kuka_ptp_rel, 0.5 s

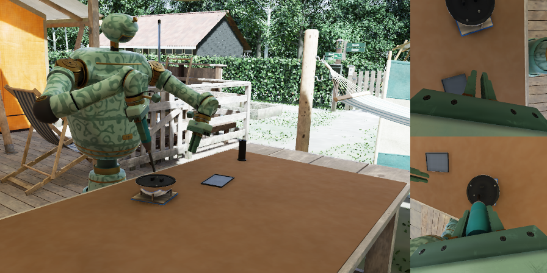R joints 66 46 -49 112 122 -120 67, 466 -187 244, 7 28 -96, 52 -83 -20, 37. L joints 62 29 -60 96 109 -107 -13, 474 75 144, -8 -36 -93, -97 24 -1, 12. Torso joints 324. Base. Camera 1463 -1126 522, -60 78 -20, 79 61 3

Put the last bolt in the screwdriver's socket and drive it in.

R: PTP_REL {A1 10.81, A2 -6.08, A3 -13.61, A4 -7.87, A5 4.95, A6 -11.15, A7 8.82}
R: GRIP(27.3)
L: PTP_REL {A1 3.16, A2 12.17, A3 -0.63, A4 5.05, A5 4.86, A6 -8.80, A7 -0.02}
SET_torso({t1 1.5})
